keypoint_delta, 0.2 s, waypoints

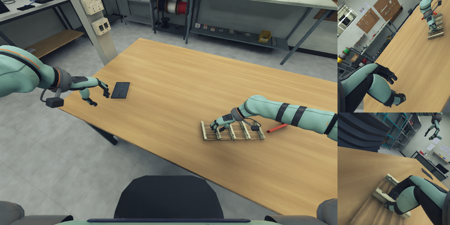R 250 555 258, -4 99 -14, -100 -4 5, 10, tips 12 26 104, 18 48 106, 4 50 105. L -250 328 278, 0 100 0, -57 0 -82, 36, tips 13 -15 104, 18 -64 105, 3 -64 105. Base. Head 0 48. Camera 581, 0 83 56, 100 0 0

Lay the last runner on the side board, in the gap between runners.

R500503500490500500510501499t501511496i499492498m500497498 L500500500497500496503500504t500501500i500500500m500500500 B500500500 E500500
